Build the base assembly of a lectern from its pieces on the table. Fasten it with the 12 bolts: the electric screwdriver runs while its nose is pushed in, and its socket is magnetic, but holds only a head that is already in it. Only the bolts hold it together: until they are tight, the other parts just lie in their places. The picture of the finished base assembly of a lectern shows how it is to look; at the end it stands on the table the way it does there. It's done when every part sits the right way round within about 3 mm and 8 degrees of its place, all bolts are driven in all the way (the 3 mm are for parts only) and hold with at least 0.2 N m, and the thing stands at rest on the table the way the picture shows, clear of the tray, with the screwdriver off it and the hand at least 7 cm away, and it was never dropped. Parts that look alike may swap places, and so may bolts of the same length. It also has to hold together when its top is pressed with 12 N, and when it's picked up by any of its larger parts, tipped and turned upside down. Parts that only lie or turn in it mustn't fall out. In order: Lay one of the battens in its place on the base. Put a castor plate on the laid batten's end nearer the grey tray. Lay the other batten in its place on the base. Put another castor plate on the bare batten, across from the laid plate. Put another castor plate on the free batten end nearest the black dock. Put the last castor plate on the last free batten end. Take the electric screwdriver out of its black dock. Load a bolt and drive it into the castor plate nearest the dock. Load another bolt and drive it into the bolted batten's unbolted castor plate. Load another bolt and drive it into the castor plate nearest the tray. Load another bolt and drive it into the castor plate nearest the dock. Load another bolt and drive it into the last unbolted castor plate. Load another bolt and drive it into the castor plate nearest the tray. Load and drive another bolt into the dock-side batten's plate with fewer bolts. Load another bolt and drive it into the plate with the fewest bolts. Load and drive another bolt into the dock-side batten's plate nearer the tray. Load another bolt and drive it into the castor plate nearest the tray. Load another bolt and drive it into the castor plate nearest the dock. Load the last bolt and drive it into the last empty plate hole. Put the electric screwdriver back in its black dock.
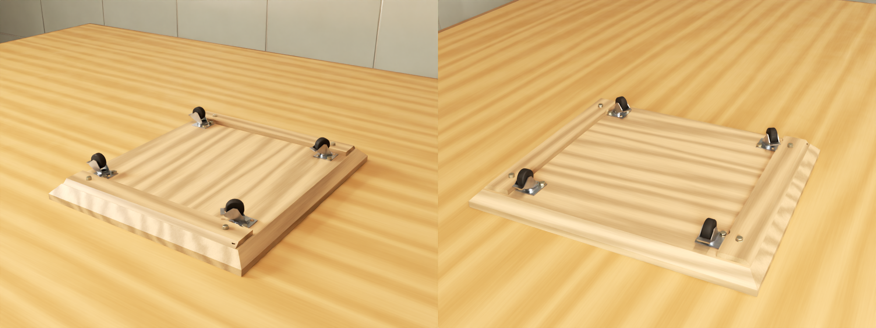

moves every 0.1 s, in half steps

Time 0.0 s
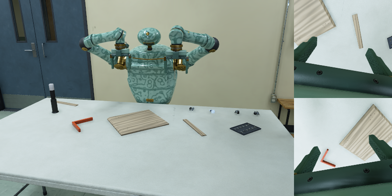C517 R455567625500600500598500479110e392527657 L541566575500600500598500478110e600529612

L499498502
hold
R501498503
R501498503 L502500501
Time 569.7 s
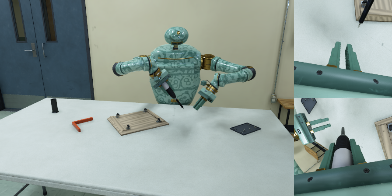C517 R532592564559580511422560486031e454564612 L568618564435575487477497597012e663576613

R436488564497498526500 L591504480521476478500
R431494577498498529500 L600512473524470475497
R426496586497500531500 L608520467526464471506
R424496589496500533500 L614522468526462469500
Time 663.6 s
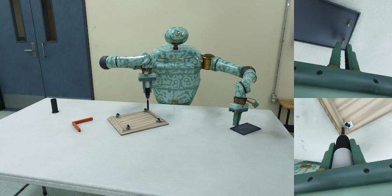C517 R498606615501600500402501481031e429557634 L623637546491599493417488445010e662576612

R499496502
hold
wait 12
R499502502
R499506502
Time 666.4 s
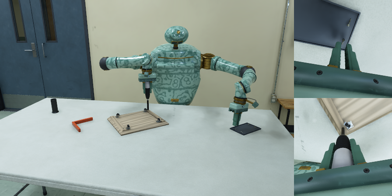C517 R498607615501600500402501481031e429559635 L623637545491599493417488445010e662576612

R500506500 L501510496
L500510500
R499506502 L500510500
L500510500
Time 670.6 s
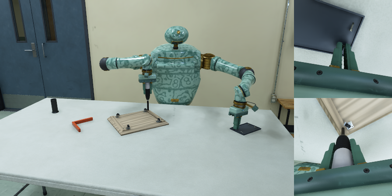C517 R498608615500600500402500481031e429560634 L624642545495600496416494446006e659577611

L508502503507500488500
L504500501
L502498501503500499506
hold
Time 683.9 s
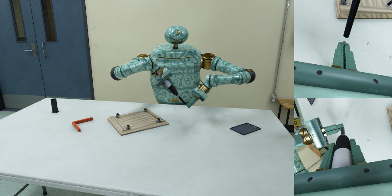C517 R537593577564576512425565486031e450572616 L560621581431572487481500598001e664582616

R508506503
R508506503
R505506504
R503502503
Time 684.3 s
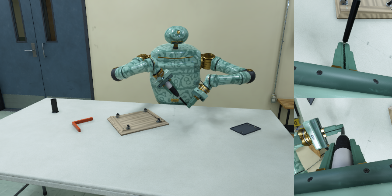C517 R539594578564576512425565486031e450573615 L560621581431572487481500598001e664582616

R501500503
R504500501
R504502501
hold
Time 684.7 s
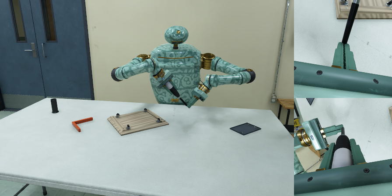C517 R539595578563576512425565486031e451574615 L560621581432572487481500598001e664582616

R497496501
R497494501
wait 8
R499496502
R501498503
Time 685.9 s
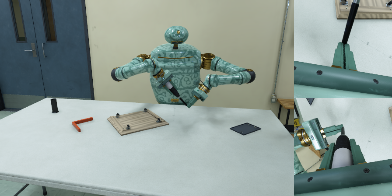C517 R539595578563576512425565486031e451574615 L560621581431571487481500598001e664582616

R504500501
R504500501
R504502501
R506502502499500497500 L499496502
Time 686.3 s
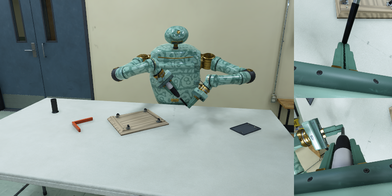C517 R540595578563577512425564486031e451574615 L560621581432572487481500598001e665582617

R506504502
R506504502
hold
hold
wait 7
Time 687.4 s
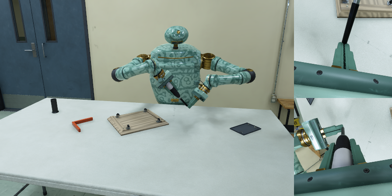C517 R540596578564576512425565486031e451574615 L561622581432572487481500598001e665582617

hold
hold
R506504502
hold
R508506503
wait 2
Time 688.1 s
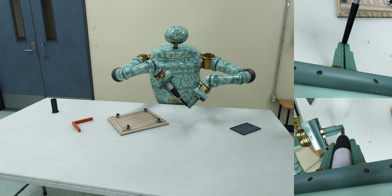C517 R540596578564576512425565486031e451575615 L561622581432572487481500598001e665582617

hold
hold
hold
hold
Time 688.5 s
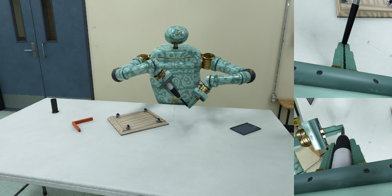C517 R540596578564576512425565486031e451575615 L561622581432572487481500598001e665582617

hold
hold
hold
hold
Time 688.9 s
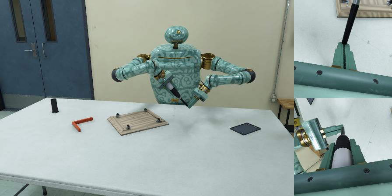C517 R540596578564576512425565486031e451575615 L561622581432572487481500598001e665582617

hold
R503502503
R503500503
R501498503 L496494500499500502514
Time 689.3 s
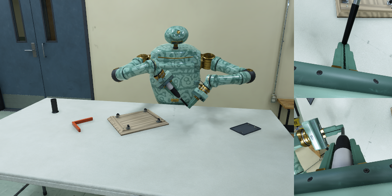C517 R540596578564576512425565486031e451575615 L561622581432572487481500598001e665582617

R501498503 L496494500499500502511
R500498500
hold
hold
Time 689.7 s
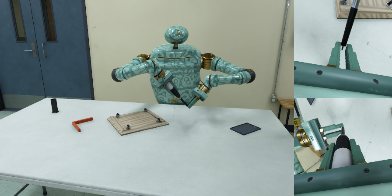C517 R540596578564576511425565486031e451575615 L560621581432572487481500598012e664582616

R499496502
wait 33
R497494501 L504494501
R492490499 L509488503
R481484495499500502500 L521484501497502497500
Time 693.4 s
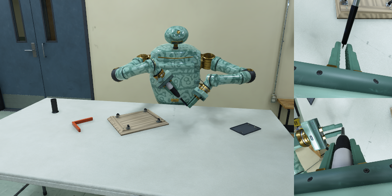C517 R540595578564576511425565486031e451574615 L561620581432572487481500598012e665581617

R467482492500500506500 L535482498494506493500
R448480485498500512500 L554486492488510485500
R434480478496500516500 L569492487482516479500
R415484471496500522500 L584502480479524471500
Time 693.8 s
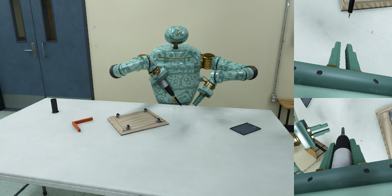C517 R531592575559580511422560485031e448568616 L570618580437576485487508599012e670576621

R401488463496500528500 L600510471478530462503
R394492459495500532500 L611514466477536457500
R392496458494500534500 L615518466478538456495
R392500458494500534500 L615520466484540456500
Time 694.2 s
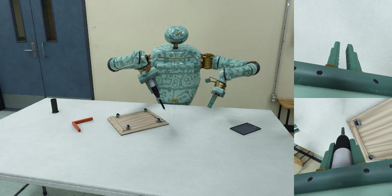C517 R510591566542591507411542483031e445557618 L592620574456588484514524596015e675570626

R389500459494500534500 L616518464489542455500
R389502459495500532500 L616516464494542457500
R391504460495500532500 L617516467500542460500
R404512465495500530500 L615518466508544462500e492476488
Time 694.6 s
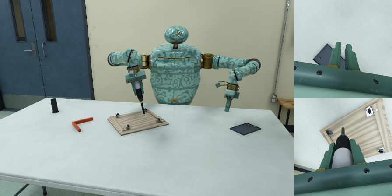C517 R484592556516599503403517481031e446549619 L619624566483598489553518583010e676566627

R421518471495500526500 L612520467511542466500
R440526478496500518500 L601526469513538471500
R456530486498500512500 L588532475513534475500
R475530493499500508500 L570534479513528481500
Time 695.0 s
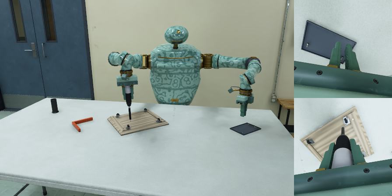C517 R472596551504600500402504481031e447549619 L639629560500600500575500567010e673563623

R491524497 L555534484509520486500
R498516499 L535530492506512489500
R499508502 L518524496502506494500
R499502502 L507514498501502498500
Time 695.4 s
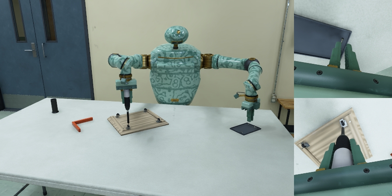C517 R470602550501600500402501481031e447552618 L649636558509599506582489556010e670564620

L502506501
L499502502
hold
hold
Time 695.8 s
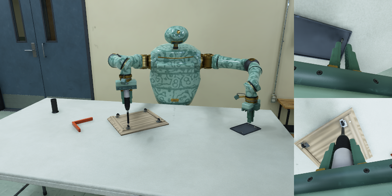C517 R470602550501600500402501481031e447552618 L649638558510599506582489556010e670565619

hold
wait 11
R501500503
R502506505
R500508504
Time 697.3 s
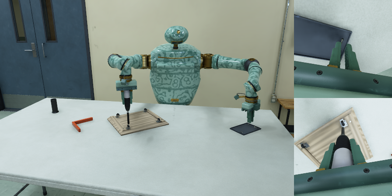C517 R470603550501600500402501481031e446552619 L649638558510599506582489556010e670565619

R501506503
R501504503
R501504503
R499502502
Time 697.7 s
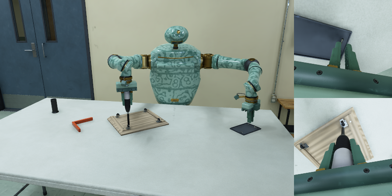C517 R470605550501600500402501481031e446553619 L649637558510599506582489556010e670565619

R499500502
R501500503
R501500503
R499500502
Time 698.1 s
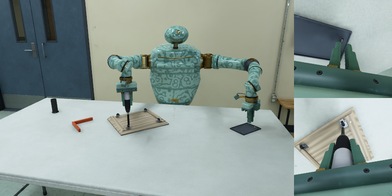C517 R470606550501600500402501481031e446554619 L649637558510599506582489556010e670565619

R499500502
R499500502
R499500502
R499502502
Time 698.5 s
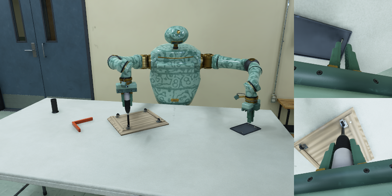C517 R470606550501600500402501481031e445554619 L649638558510599506582489556010e670565619

R499502502
R499502502
R499502502
R499502502
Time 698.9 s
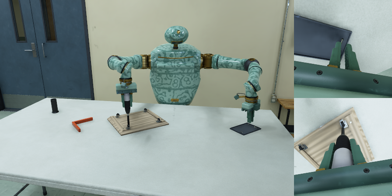C517 R470607550501600500402501481031e445555619 L649637558510599506582489556010e670565619

R499504502
R499496502
hold
hold
hold
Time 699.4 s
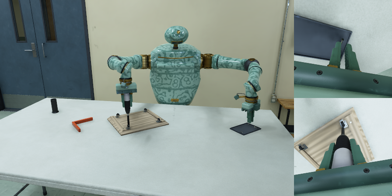C517 R470607550501600500402501481031e445555619 L649638558510599506582489556010e670565619

hold
hold
hold
hold
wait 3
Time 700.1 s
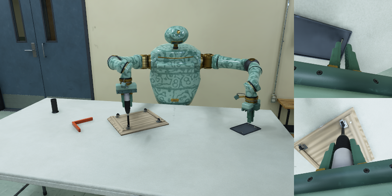C517 R470607550501600500402501481031e445555619 L649638558510599506582489556010e670565619

hold
hold
hold
R501500503
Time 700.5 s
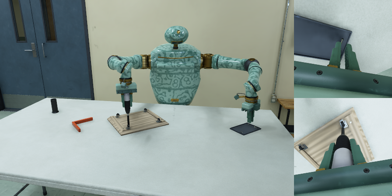C517 R470607550501600500402501481031e445555619 L649638558510599506582489556010e670565619

R501506503501500503500
R499510502
R499512502
hold
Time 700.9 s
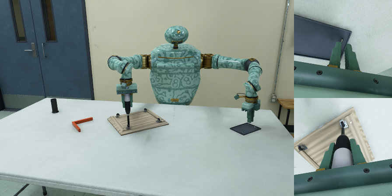C517 R470608550501600500402501481031e445555619 L649637558510599506582489556010e670565619

hold
R497508501
hold
hold
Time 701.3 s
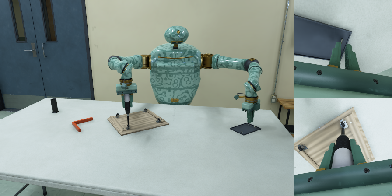C517 R470608550501600500402501481031e446555618 L649638558510599506582489556010e670565619

hold
hold
R499508502
L499500502
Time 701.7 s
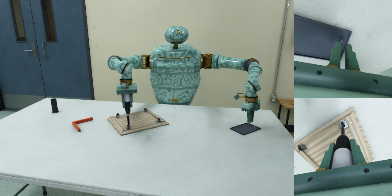C517 R470608550501600500402501481031e446555618 L649637558510599506582489556010e670565619

L496504505500502500500
R497510501 L495506507
L498508506500502500500
L499510502
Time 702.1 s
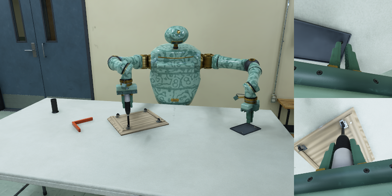C517 R470608550501600500402501481031e446555618 L649639559510599506583489554010e670566620

L500510500
L498510499
R499510502 L498510499
L499508502
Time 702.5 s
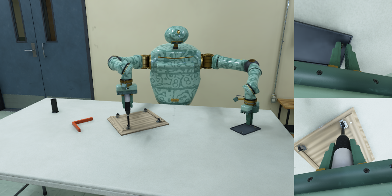C517 R470609550500600500402500481031e446555618 L649642559510599506583489554010e670567620

L499506502
L498504499
R497510501 L498504499
L498504499
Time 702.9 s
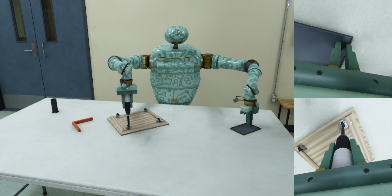C517 R470609550501600500402501481031e446555618 L649643559510599506583489554010e670567619

L500504500
L500498500
hold
hold
